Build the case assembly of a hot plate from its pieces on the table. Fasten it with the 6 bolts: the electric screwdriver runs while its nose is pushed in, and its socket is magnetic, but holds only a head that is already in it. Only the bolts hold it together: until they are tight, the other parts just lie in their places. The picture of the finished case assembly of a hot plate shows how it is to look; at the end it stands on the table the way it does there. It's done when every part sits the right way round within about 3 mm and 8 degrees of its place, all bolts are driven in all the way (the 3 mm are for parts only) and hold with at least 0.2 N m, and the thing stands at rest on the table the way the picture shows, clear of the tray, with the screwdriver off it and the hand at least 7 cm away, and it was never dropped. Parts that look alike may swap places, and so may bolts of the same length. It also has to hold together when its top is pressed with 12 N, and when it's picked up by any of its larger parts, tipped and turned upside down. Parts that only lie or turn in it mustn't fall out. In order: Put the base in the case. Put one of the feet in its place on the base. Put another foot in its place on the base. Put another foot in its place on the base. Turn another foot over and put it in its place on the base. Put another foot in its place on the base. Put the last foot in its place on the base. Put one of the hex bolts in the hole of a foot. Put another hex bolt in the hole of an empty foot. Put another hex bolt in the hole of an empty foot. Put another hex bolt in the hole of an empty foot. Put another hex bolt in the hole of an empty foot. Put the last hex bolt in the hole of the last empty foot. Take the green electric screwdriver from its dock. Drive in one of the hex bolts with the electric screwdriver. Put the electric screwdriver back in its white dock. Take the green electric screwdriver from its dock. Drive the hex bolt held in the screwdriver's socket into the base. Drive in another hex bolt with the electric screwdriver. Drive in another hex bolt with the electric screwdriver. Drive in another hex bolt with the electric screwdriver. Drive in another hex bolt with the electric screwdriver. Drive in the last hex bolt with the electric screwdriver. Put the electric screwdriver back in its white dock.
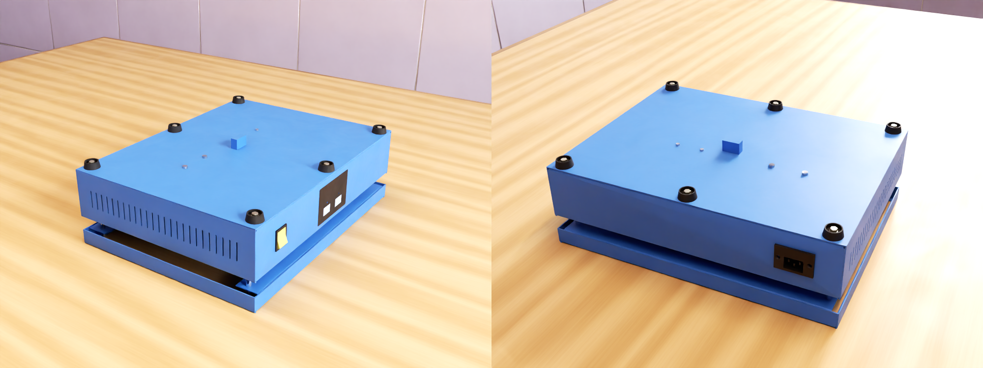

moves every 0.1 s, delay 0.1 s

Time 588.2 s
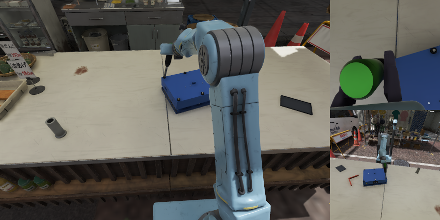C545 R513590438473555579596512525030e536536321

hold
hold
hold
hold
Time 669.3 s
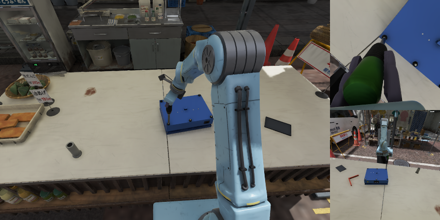C545 R510636396469594515544500590031e538539325

hold
hold
hold
R501502499
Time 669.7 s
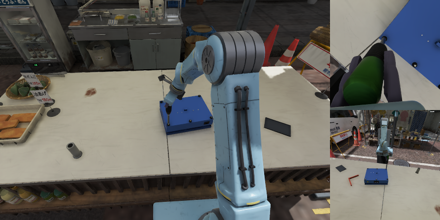C545 R510637397469594516544499590031e539539325

hold
hold
hold
hold
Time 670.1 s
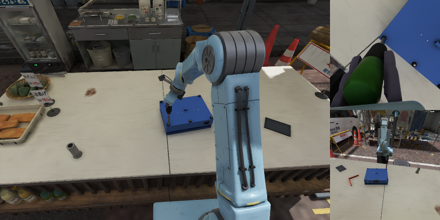C545 R510637397470594516544499590031e539539325

hold
R499502500499496500500
R498501500499488500500
R497501501500483500500
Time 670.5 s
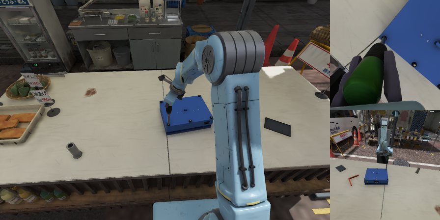C545 R510637397469594514540499591031e539539326

R497501500500481501500
R497501500500481500500
R497501500500481500500
R497501499500482500500
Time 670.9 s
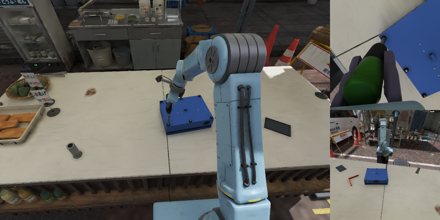C545 R509636397466594505514500599031e542542330

R498500499500482500500
R498500499500481500500
R498500499500481500500
R497500499500481500500
